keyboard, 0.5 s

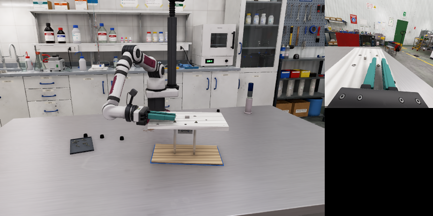R 35 271 804, 98 4 -17, -17 0 -98, 15. Camera 449, 0 28 96, 100 1 0

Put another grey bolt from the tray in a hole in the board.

> a36 r17 w12 k13 q3 j10
